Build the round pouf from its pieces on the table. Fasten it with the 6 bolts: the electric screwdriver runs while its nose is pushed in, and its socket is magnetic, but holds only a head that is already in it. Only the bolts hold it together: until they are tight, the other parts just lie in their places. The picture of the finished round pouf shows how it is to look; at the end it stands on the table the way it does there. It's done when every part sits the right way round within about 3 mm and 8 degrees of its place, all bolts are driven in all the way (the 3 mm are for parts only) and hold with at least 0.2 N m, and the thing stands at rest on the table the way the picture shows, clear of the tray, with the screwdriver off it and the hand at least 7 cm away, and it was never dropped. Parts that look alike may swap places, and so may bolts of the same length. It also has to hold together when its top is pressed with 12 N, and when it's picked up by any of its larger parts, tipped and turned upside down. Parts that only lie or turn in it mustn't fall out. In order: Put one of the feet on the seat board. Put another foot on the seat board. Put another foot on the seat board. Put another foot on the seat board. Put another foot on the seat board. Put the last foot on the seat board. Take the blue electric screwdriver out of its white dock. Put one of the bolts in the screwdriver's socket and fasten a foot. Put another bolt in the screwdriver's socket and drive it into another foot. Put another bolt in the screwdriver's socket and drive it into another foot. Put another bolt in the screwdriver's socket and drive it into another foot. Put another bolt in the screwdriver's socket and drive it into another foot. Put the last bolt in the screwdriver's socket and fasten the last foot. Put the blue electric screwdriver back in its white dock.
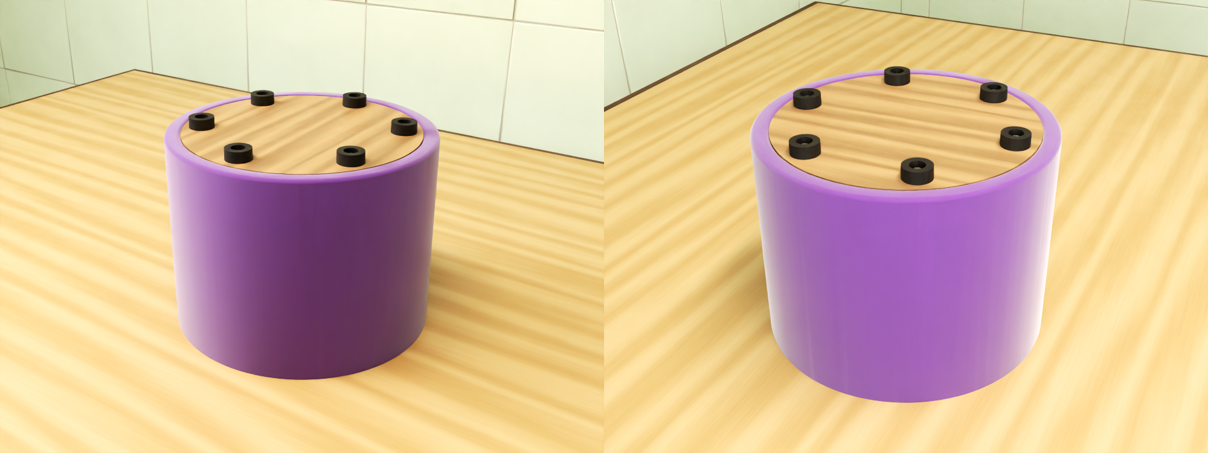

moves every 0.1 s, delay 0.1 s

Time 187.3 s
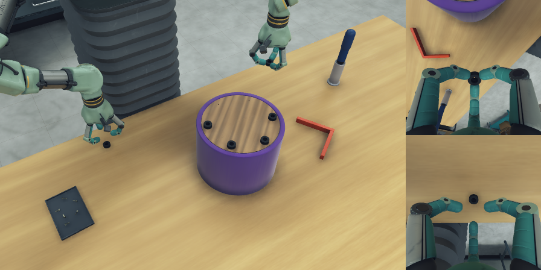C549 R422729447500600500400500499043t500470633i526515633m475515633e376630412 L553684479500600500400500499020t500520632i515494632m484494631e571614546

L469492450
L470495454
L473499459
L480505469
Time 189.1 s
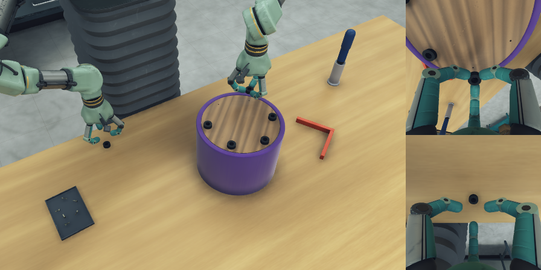C549 R422729447500600500400500499043t500470633i526515633m475515633e376630412 L536686452500600500400500499020t500520632i515494632m484494631e563617517

hold
hold
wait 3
L500502501
L500506501
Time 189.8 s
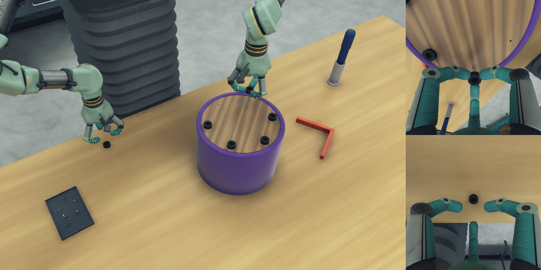C549 R422729447500600500400500499043t500470633i526515633m475515633e376630412 L536686452500600500400500499020t500520632i515494632m484494631e563617517

L501512502
L501517502
L501518503t500496498
L500515503
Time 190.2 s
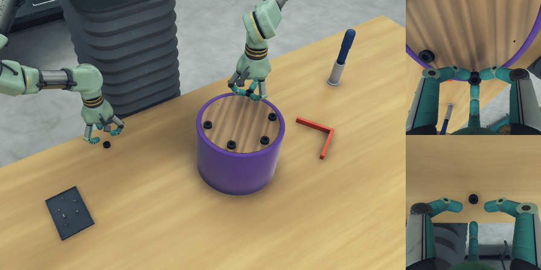C549 R422729447500600500400500499043t500470633i526515633m475515633e376630412 L537689452500600500400500499020t500520632i515494632m484494631e563619517

L500510502i496502498
L500507501
hold
L499501501
